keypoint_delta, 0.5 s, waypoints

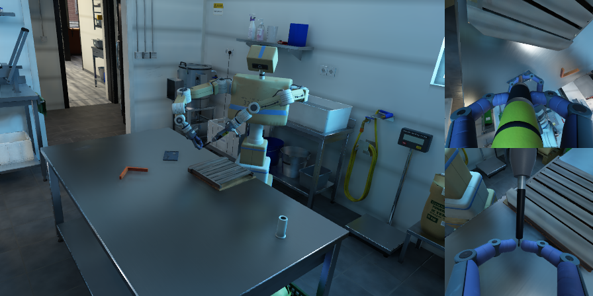R -77 801 1984, 64 76 -9, -14 0 -99, 6, tips 0 -12 130, 0 10 130. L 15 718 1972, -69 72 9, -37 -24 -90, 24, tips 0 22 130, 0 -19 130. Base. Camera 894, 3 37 93, 100 -7 0

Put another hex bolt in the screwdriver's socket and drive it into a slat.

R491491502498502508498500492t500496500i500504500 L511492498505503514494496487t500480488i500529479 B500500500
